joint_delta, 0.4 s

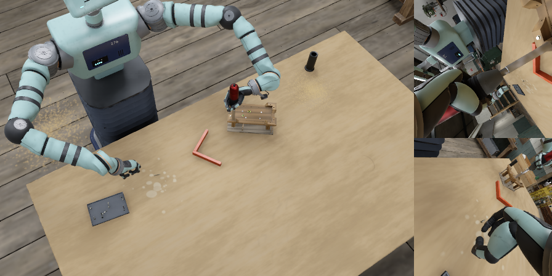R joints 87 57 -94 92 -74 46 108, 517 -133 70, 11 -7 -99, -5 100 -8, 5, tips 15 27 90, 15 53 91, 5 36 62. L joints 88 75 -109 65 -26 111 -53, 525 311 211, 48 -81 -33, 86 51 -3, 0, tips 12 -34 102, 17 -39 103, 5 -35 101. Torso joints 214. Base. Camera 1260 -231 1492, -44 27 -86, 51 86 0

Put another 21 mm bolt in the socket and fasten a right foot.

R441561551398587573367500t500501500i500499500m500500500 L495497501496500503495500t502477489i498519488m499503498 B500500500
